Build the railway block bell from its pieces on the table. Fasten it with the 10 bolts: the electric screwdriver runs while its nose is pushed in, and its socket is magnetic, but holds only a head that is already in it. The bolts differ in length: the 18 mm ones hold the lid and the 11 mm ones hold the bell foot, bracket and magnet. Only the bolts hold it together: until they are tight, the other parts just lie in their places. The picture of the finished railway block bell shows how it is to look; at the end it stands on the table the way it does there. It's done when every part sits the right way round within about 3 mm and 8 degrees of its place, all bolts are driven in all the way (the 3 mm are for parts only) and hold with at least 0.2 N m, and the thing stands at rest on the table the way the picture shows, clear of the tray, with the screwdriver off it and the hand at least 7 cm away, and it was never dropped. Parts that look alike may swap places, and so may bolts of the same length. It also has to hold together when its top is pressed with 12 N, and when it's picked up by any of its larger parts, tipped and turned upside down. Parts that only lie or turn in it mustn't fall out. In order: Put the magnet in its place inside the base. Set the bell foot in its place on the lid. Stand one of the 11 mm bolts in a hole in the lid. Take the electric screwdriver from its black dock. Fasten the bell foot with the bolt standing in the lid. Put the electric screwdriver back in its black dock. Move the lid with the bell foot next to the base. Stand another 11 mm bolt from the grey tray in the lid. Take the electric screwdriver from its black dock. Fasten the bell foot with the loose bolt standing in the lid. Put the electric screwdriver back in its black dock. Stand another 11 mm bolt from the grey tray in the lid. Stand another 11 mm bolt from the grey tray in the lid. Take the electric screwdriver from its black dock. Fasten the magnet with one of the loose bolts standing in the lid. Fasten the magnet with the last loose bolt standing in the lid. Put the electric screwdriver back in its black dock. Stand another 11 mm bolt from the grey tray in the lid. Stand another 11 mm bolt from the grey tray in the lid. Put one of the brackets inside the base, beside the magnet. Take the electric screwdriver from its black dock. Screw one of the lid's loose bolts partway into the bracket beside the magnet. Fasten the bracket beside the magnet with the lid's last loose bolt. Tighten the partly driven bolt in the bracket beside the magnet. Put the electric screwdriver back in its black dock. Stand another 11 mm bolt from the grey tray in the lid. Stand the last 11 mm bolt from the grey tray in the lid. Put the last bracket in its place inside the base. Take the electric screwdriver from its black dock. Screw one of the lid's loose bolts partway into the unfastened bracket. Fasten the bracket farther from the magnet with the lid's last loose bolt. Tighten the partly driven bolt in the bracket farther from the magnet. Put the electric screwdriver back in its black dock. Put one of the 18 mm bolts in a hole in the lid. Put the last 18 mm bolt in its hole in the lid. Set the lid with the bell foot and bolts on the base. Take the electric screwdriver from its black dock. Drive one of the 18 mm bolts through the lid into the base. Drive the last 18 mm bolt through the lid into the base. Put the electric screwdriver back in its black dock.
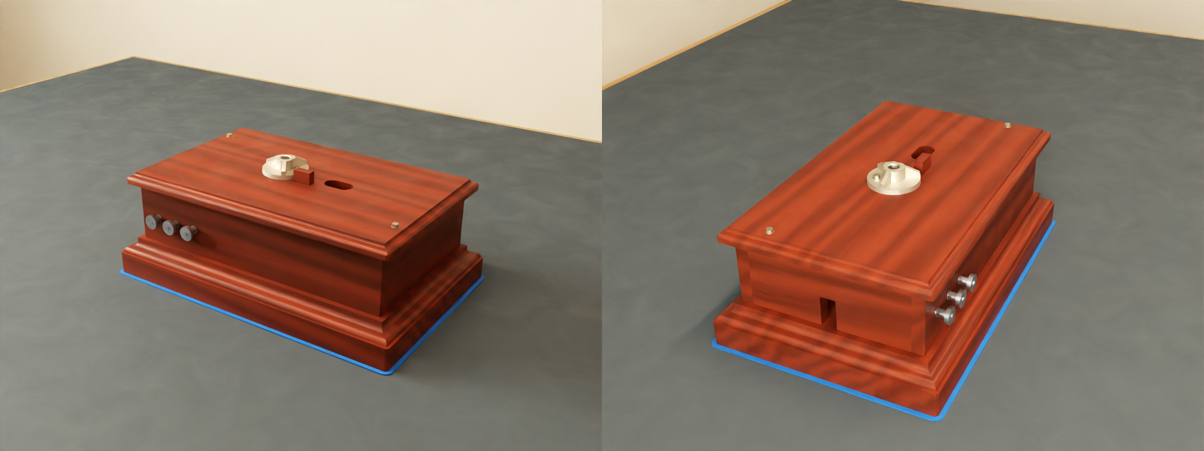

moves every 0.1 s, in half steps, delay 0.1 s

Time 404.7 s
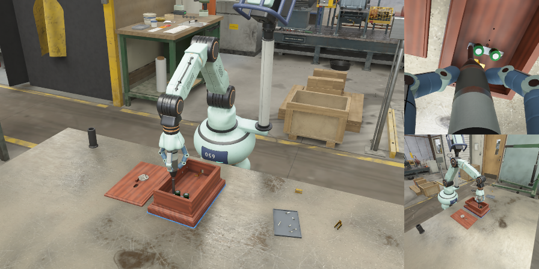C527 R476681542502600501578499438029t500476645i519515645m481508643e504587617

Rm518491489
hold
hold
Ri479485487
hold
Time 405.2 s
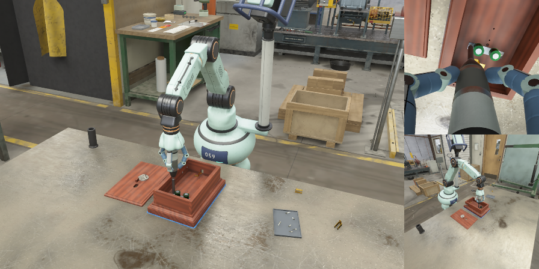C527 R476681542502600501578499438029t500476645i519514645m482508643e504587617

R500492500
R500482500i480484487m518491489
R500466500500502500500
R497444504500508500500
R487430513500512500500
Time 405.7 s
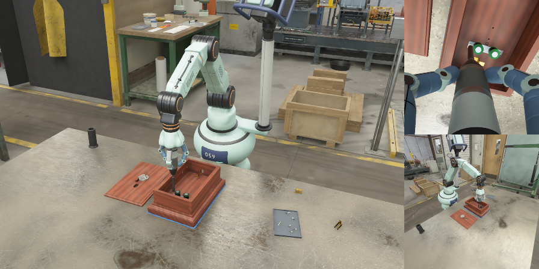C527 R476675542502600501578499437029t500476645i520514645m482508643e505585619

R472426530500518500500
R457434544500522500500
R446454558500522500500
R438472567502522499500
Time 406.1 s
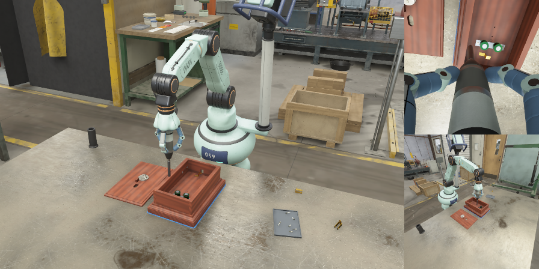C527 R468661550502600500568499426029t500476645i520514645m482508643e505580628

R435480571502522499500
R433486572501522502500
R431492573501520502500i480484488m518492490
R432496570500520500500
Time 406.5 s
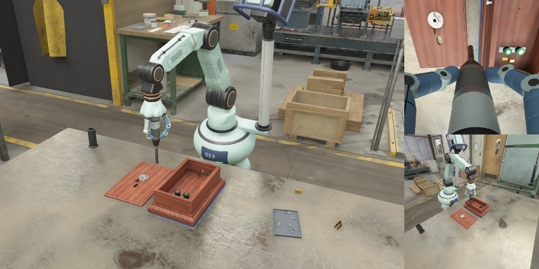C527 R454657565502600500554499416029t500476645i520514645m482508643e503577635

R430496569500520500500
R430496569503520501500
R431498568503520501500i479484487
R431500568501520502500
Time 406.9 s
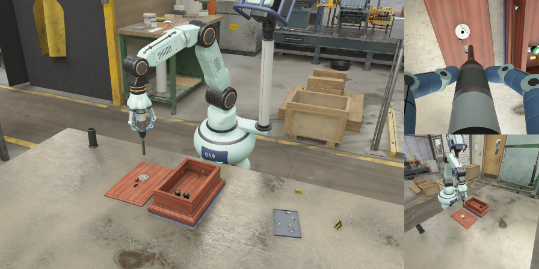C527 R438657581502600500541499409029t500476645i520514645m482509643e499576639

R433498572501520502500
R433496572500518500500
R430496571500518500500
R433498567503520501500m518491489
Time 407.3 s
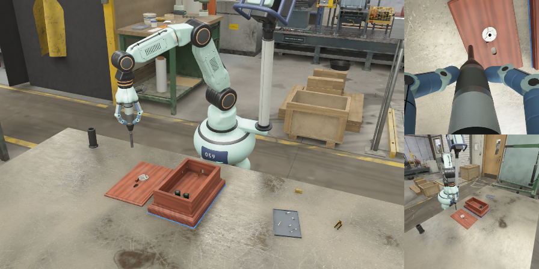C527 R423657597503600499527498404029t500476645i520514645m482509643e494577642

R432500570503520501500
R433500572501520502500
R433498572501520502500
R432496570500520500500
